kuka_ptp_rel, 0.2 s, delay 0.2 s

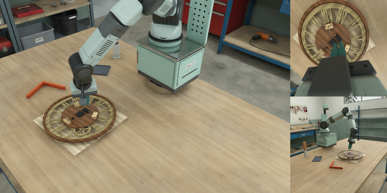R joints -32 59 -39 103 29 40 97, 454 -62 101, -13 -27 -95, -90 44 0, 6. Camera 889 697 791, -57 -54 -62, -70 71 2

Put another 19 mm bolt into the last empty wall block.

PTP_REL {A1 -3.31, A2 2.77, A3 -0.36, A4 -1.58, A5 -1.43, A6 0.62, A7 1.97}
GRIP(0.1)
